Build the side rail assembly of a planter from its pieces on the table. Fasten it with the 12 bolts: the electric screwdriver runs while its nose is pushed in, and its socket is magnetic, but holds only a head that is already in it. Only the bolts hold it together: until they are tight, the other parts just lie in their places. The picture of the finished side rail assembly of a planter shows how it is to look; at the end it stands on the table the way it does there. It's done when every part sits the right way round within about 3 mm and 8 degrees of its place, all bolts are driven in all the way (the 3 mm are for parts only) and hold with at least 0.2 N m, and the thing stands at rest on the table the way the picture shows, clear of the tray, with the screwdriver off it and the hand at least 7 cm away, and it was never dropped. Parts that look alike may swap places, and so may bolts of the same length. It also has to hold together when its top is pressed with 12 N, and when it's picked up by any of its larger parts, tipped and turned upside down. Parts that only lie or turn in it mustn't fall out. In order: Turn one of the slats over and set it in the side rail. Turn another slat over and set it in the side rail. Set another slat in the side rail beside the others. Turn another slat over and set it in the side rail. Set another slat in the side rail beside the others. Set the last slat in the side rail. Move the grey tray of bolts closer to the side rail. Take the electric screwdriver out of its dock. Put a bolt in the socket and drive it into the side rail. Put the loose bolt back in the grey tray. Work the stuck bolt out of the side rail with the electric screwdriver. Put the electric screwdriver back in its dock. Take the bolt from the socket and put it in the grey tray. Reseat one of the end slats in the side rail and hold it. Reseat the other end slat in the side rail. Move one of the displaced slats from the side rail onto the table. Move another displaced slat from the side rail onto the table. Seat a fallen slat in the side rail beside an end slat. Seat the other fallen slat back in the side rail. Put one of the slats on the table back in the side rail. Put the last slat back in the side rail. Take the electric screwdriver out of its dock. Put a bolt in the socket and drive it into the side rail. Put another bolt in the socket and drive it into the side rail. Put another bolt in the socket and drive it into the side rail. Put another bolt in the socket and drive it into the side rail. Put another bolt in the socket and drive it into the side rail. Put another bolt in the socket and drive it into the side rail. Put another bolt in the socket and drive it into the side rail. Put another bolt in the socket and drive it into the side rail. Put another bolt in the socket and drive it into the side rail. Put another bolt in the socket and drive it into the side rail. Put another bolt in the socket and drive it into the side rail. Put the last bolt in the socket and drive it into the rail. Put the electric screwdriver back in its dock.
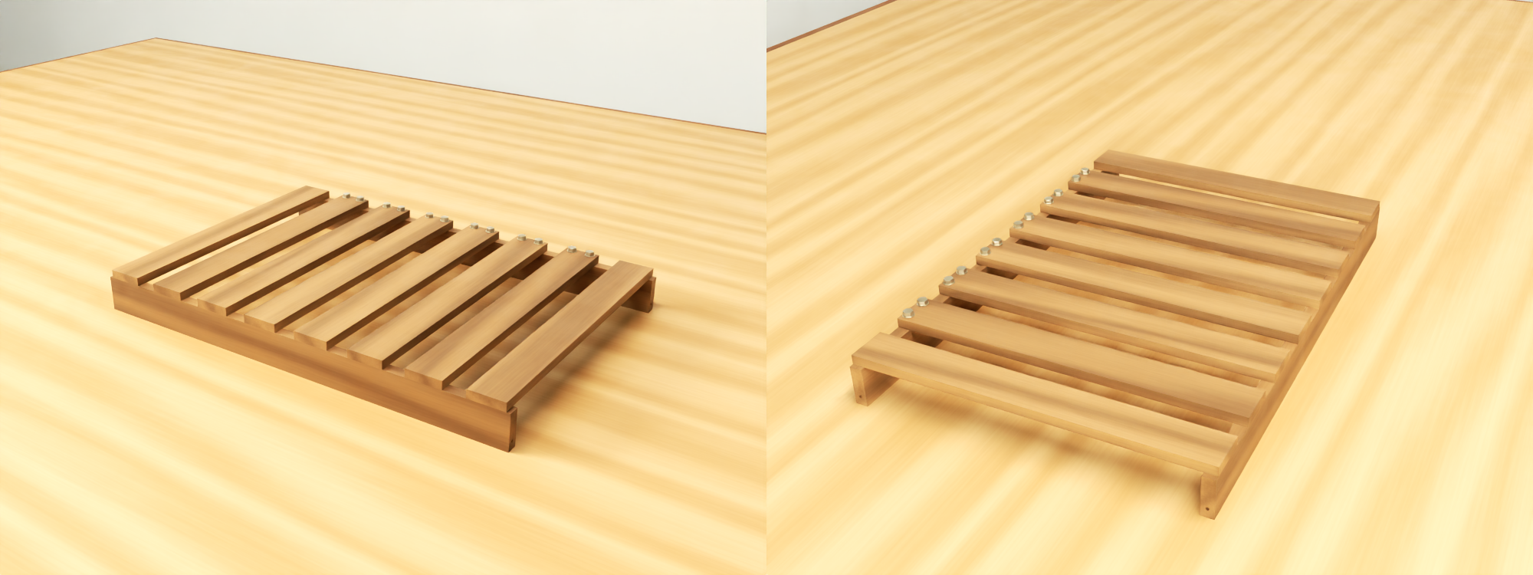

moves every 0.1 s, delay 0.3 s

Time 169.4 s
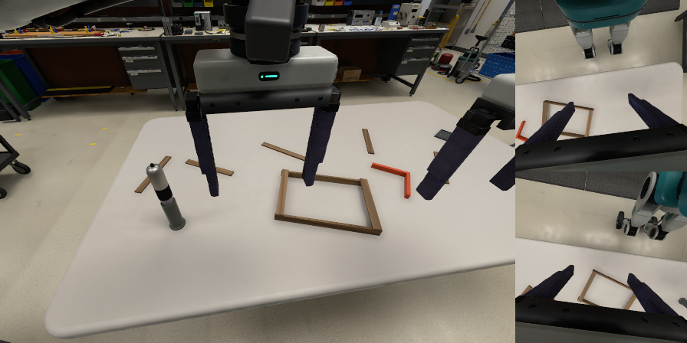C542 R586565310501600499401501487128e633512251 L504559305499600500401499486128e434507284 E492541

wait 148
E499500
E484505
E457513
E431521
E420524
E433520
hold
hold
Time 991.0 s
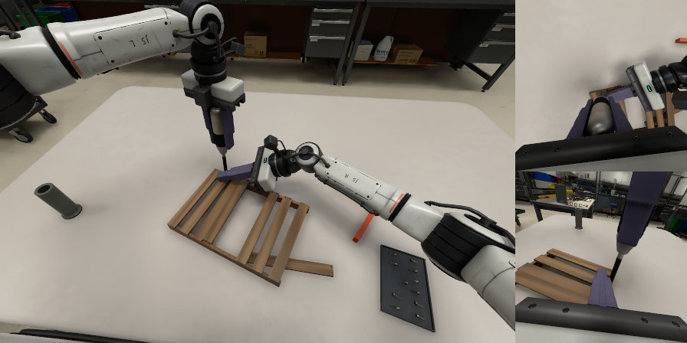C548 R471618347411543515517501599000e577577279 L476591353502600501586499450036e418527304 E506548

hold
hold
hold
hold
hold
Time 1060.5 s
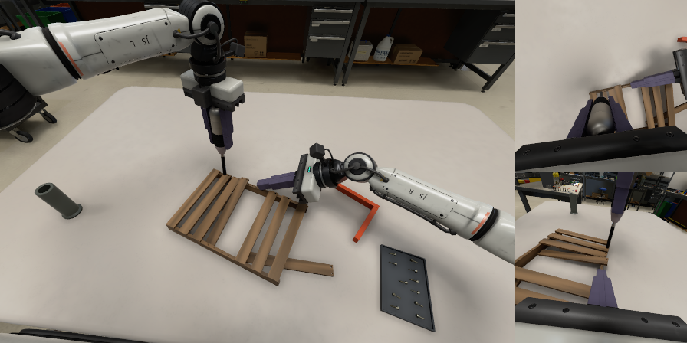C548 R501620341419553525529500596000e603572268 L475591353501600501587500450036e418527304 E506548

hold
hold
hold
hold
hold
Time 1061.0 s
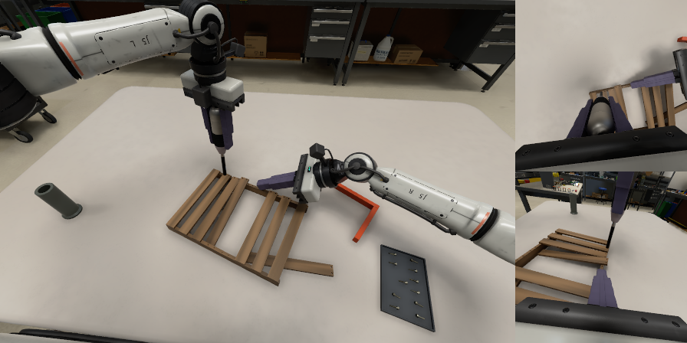C548 R501620341419553525529501596000e603572268 L475591353501600501587500450036e418527304 E506548

hold
hold
hold
hold
hold
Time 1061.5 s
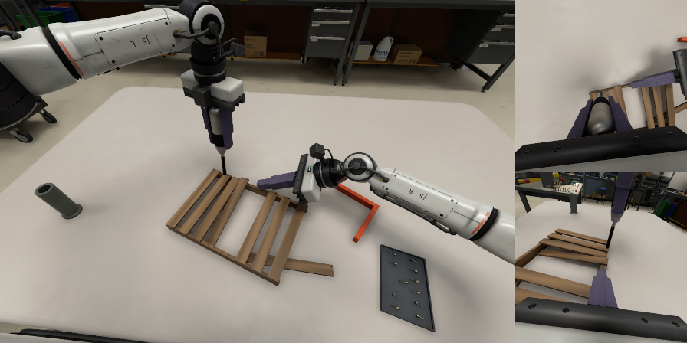C548 R501620341419553525529501596000e603572268 L475591353501600501587500450036e418527304 E506548

hold
hold
hold
hold
hold
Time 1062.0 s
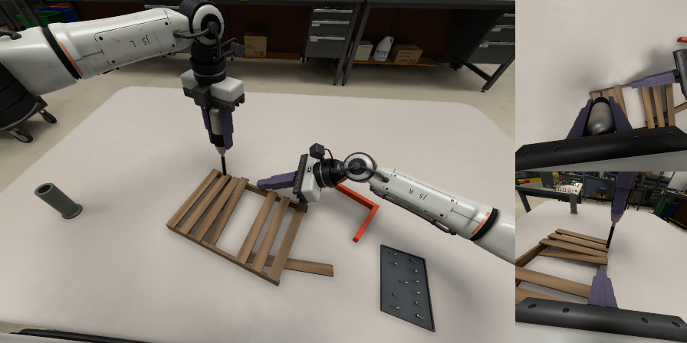C548 R501620341419553525529501596000e603572268 L475591353501600501587500450036e418527304 E506548

hold
hold
hold
hold
hold
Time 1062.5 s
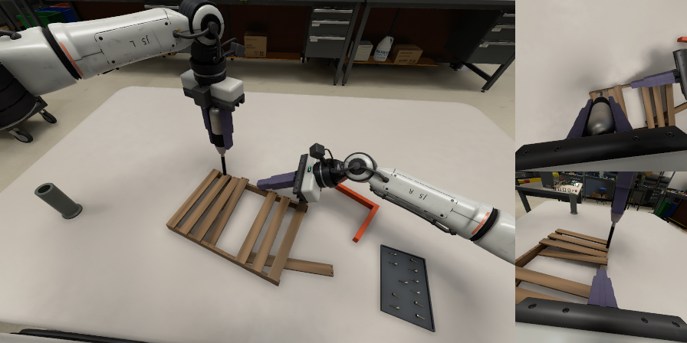C548 R501620341419553525529501596000e603572268 L475591353501600501587500450036e418527304 E506548

hold
hold
hold
hold
hold
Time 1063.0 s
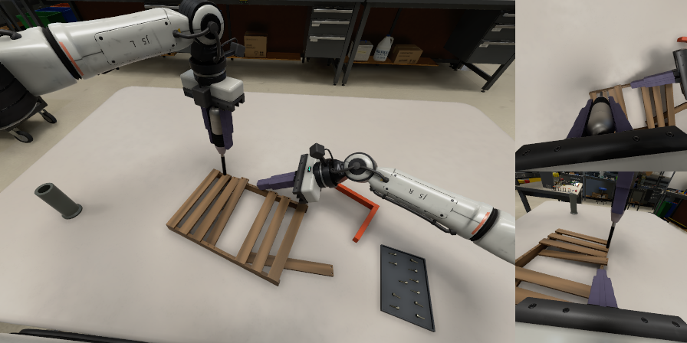C548 R501620341419553525529501596000e603572268 L475591353501600501587500450036e418527304 E506548

hold
hold
hold
hold
hold
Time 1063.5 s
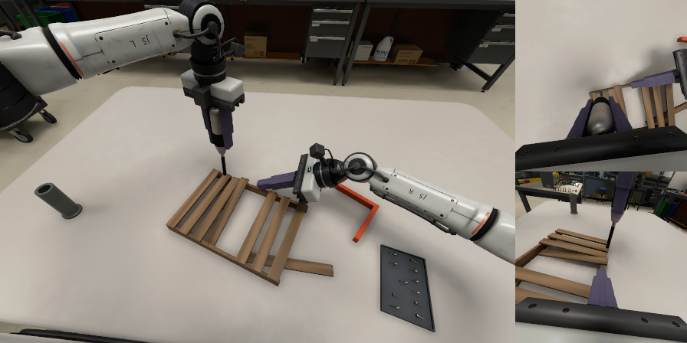C548 R501620341419553525529501596000e603572268 L475591353501600500587500450036e418527304 E506548

hold
hold
hold
hold
hold
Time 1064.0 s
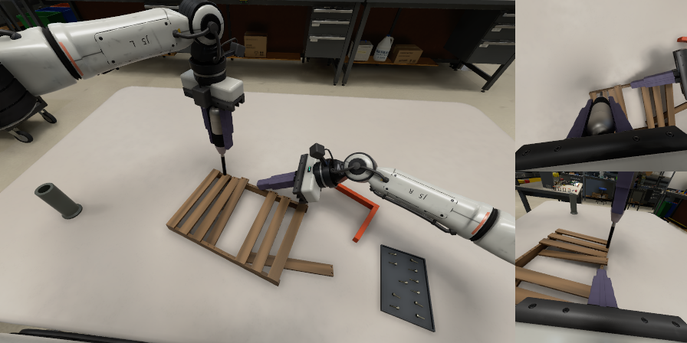C548 R501620341419553525529501596000e603572268 L475591353501600501587500450036e418527304 E506548

hold
hold
hold
hold
hold
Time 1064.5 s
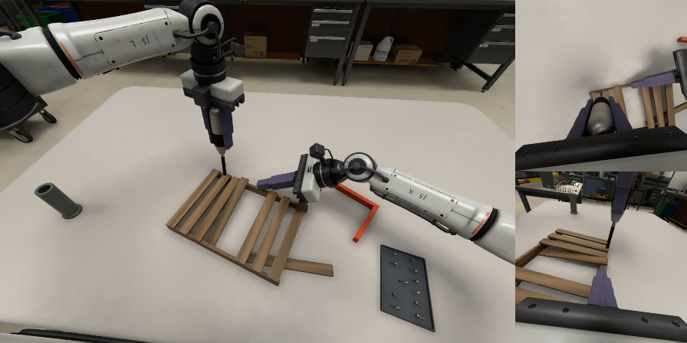C548 R501620341419553525529501596000e603572268 L475591353501600501587500450036e418527304 E506548

hold
hold
hold
hold
hold
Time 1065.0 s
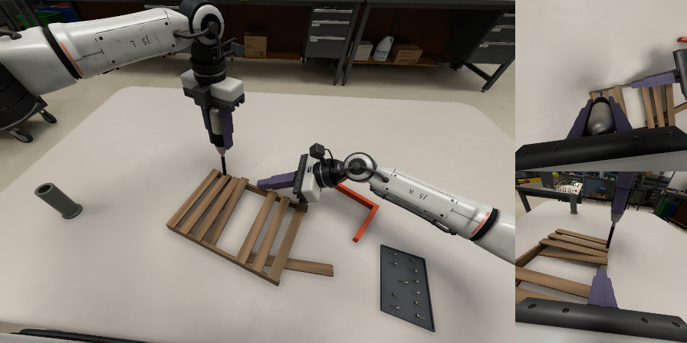C548 R501620341419553525529501596000e603572268 L475591353501600501587500450036e418527304 E506548

hold
hold
hold
R502512496 L502499500
R503510496e501496502 L500500500
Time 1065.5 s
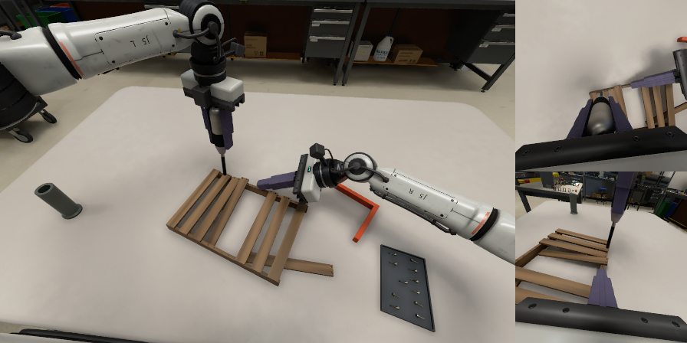C548 R501620341419553525529501596000e603572268 L475591353501600501587500450036e418527304 E506548

R503508496
R503505496 L500500500
R502503496
R501501496
R500496498
